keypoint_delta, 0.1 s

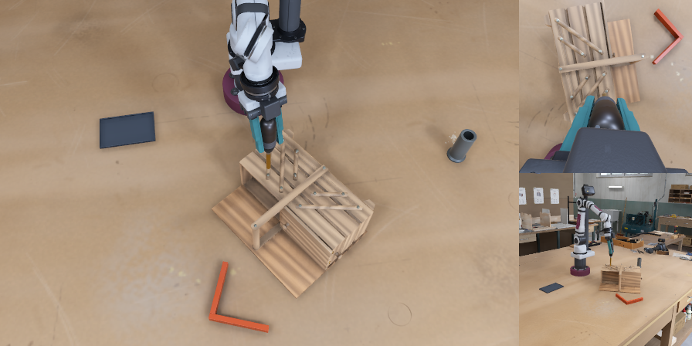R 10 826 541, 11 98 -18, -88 1 -47, 33. Camera 1090, -1 87 49, 100 1 0

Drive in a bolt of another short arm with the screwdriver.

R493500520479500493537501524
